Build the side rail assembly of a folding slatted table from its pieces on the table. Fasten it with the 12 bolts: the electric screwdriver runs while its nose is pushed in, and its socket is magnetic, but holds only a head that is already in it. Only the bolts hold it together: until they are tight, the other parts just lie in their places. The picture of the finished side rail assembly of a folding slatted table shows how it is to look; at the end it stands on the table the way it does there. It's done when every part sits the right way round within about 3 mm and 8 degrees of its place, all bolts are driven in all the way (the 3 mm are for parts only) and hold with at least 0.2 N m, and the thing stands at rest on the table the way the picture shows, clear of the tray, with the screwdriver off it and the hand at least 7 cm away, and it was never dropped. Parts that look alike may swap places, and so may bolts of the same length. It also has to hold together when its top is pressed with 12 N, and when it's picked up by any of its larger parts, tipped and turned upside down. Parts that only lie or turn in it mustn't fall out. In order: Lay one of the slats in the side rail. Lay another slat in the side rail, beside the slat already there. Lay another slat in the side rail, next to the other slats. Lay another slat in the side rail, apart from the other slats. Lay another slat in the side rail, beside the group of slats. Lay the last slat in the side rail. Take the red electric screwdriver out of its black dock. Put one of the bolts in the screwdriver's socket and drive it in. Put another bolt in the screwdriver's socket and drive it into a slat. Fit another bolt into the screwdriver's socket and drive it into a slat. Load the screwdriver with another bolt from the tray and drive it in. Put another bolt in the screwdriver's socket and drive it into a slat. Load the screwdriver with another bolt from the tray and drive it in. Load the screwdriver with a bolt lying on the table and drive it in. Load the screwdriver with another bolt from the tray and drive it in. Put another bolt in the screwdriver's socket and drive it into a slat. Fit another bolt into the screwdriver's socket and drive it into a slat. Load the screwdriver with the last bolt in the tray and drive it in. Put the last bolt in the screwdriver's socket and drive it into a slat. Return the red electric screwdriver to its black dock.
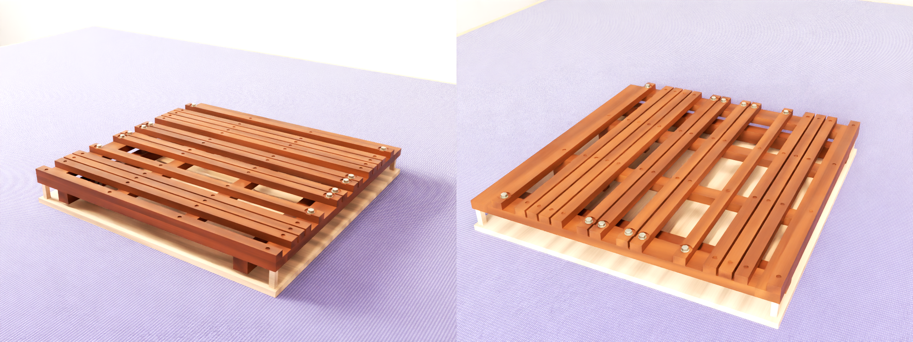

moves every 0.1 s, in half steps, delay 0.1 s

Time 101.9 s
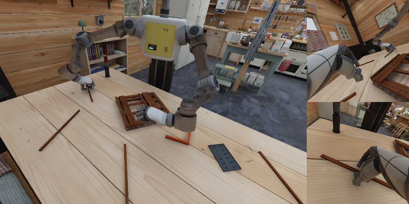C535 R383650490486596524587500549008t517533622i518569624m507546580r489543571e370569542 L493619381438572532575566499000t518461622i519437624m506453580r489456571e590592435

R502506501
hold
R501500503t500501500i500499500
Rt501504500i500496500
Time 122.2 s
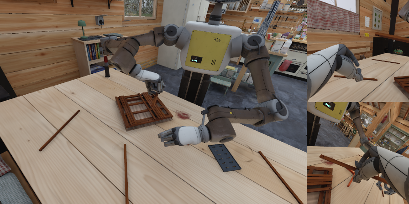C535 R512593401530595502595470491000t518541622i519562623m507549567r489547561e438558478 L518612347432566532570547554000t518461622i519437624m506453580r489456571e650594383

R496512519500498500500t499509496 L494500515
R491524534502494501500t499509496 L485504526497504498500
R485536549506488501500t499509496 L474508536493508496500
R480544560511482502500t499509496 L467510543491512492500
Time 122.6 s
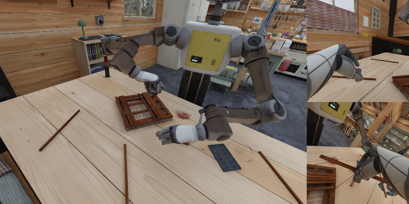C535 R510598407530595505595470495000t518541622i519562623m507549567r489547561e438559482 L515613351433567532572547551000t518461622i519437624m506453580r489456571e647595383

R474550571515476502500t498509496 L462514552489516491500
R473550577515472502500t498509496 L456512558487518490500
R472552579515472502500t498509496 L454512561486520489500
R471554580517472503500t498509496 L453514563484520488500
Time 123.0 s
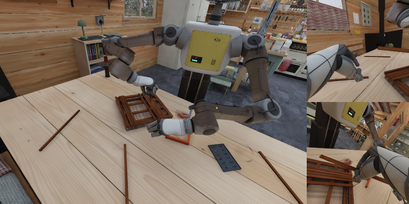C535 R503609423527594520595471510000t518541622i519562623m507549567r489547561e438561488 L505617363443575534581545537000t518461622i519437624m506453580r489456571e639593382

R472554581517472503500t498509496 L453514563486520489500
R474554575517472503500t498510496 L454512561486520489500
R475560569516474505500t498510496e503518502 L459510557486518492500
R481564556514476504500t498509496 L464510548488514493500
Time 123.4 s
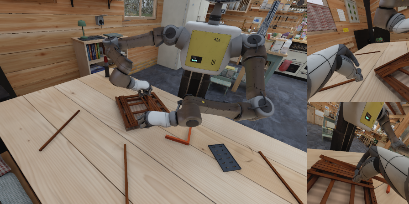C535 R496622440520592535592471525000t518541622i519562623m507549567r489547561e438563491 L496621375454583533589541520000t518461622i519437624m506453580r489456571e628590381

R490564536511482502500t498509496 L471510541491512492500
R498558520506488501500t498509496 L477506535492510493500
R501542510t498510496 L486504524
R503524507501498503500t498510496 L492500516
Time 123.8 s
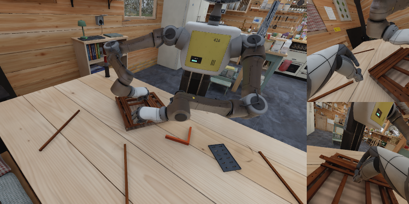C535 R494633445516590541590469531000t518540622i519562623m507549567r489547561e440569491 L490623382460586531592538512000t518461622i519437624m506453580r489456571e622589382

R503512502t498510496 L498500511
R503508499t498509496 L498500508
R502506501t498509496 L499500506
R502504501t498510496
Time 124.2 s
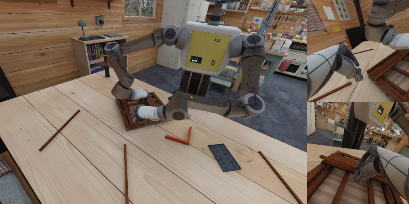C535 R494636445515590541590470531000t518540622i519562623m507549567r489547561e441572490 L489623383460586531592538512000t518461622i519437624m506453580r489456571e620589383

Rt498510496
Rt498510496 L502498504
Rt498510496
Rt498510496
Rt498510496
Rt498510496
Rt498510496 L502496501
Rt498510495
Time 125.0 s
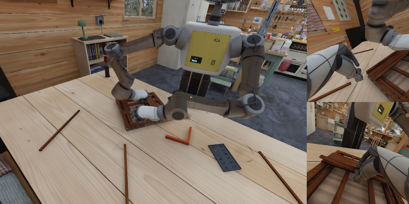C535 R494637445515590541590470531000t518541622i519562623m507549567r489547561e441572490 L489624384460586531592538512000t518461622i519437624m506453580r489456571e620590383

Rt498510495
Rt498510496
Rt498509496
Rt498510496
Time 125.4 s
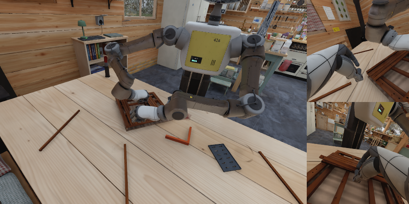C535 R494637445515590541590470531000t518541622i519562623m507549567r489547561e441572490 L489623384460586531592538512000t518461622i519437624m506453580r489456571e620590383

Rt498510496
Rt498510496
Rt498510496
Rt498510496
Rt498510496
Rt498510496
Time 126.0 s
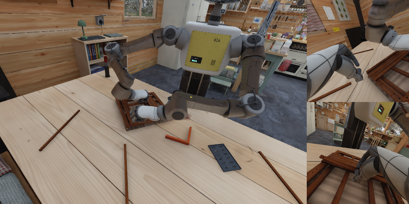C535 R494637445515590541590470531000t518541622i519562623m507549567r489547561e441572490 L489623384460586531592538512000t518461622i519437624m506453580r489456571e620590383

Rt497510496
Rt497510496
Rt497510495
Rt497510495
Rt497510496
Rt497510496
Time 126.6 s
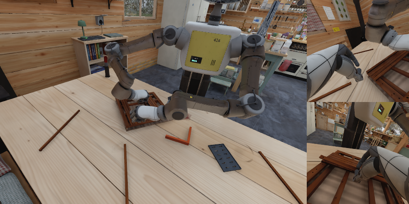C535 R494637445515590541590470531000t518540622i519562623m507549567r489547561e441572490 L489623384460586531592538512000t518461622i519437624m506453580r489456571e620590383

Rt497510496
Rt497510496
Rt497510496
Rt497510496
Rt497510495
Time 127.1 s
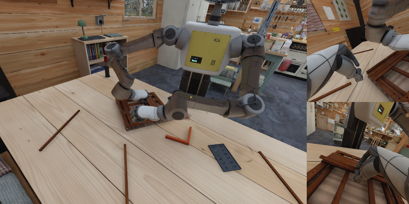C535 R494637445515590541590470531000t518541622i519562623m507549567r489547561e441572490 L489623384460586531592538512000t518461622i519437624m506453580r489456571e620590383

Rt497510495
Rt497510496
Rt497510496
Rt497510496
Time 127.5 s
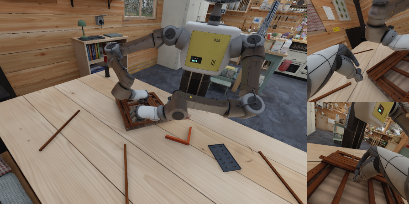C535 R494637445515590541590470531000t518540622i519562623m507549567r489547561e441572490 L489623384460586531592538512000t518461622i519437624m506453580r489456571e620590383

Rt497510496
Rt497510496
Rt497510496
Rt497510495
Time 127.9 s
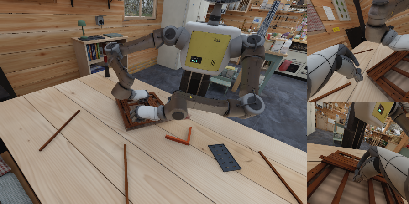C535 R494637445515590541590470531000t518540622i519562623m507549567r489547561e441572490 L489623384460586531592538512000t518461622i519437624m506453580r489456571e620590383

Rt497510495
Rt497510496
Rt497510496
Rt497510496
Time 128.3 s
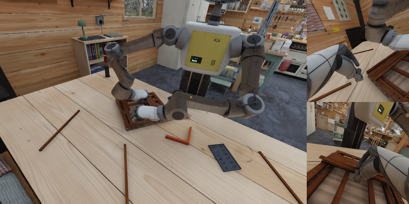C535 R494637445515590541590470531000t518540622i519562623m507549567r489547561e441572490 L489623384460586531592538512000t518461622i519437624m506453580r489456571e620590383

Rt497510496
Rt497510496
Rt497510496
Rt497510496
Rt497510495
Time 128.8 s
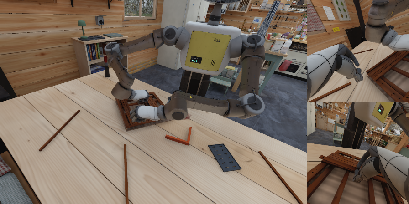C535 R494637445515590541590470531000t518540622i519562623m507549567r489547561e441572490 L489623384460586531592538512000t518461622i519437624m506453580r489456571e620590383

Rt497510495
Rt497510496
Rt497510496
Rt497510496
